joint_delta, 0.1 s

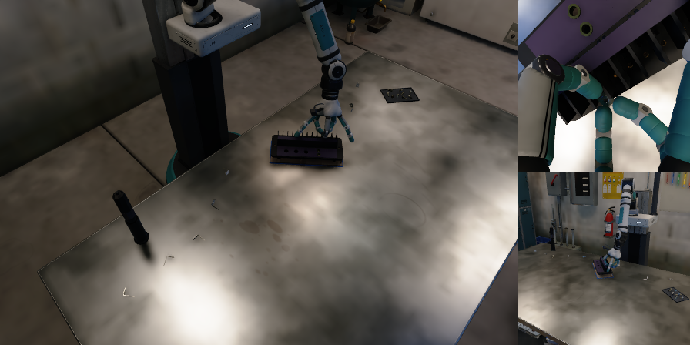R joints -16 55 97 -43 28 -73, 628 83 58, 20 -28 -94, -58 74 -34, 18, tips 0 -16 133, 105 -35 135, 10 14 132, -10 14 132, -100 -32 139. Torso joints 755. Base. Camera 1129 -772 973, -46 46 -76, 71 70 -1

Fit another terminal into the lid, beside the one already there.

R498504493511512518485t500503498i494503504m498496497r502498499l502501501 B500500500
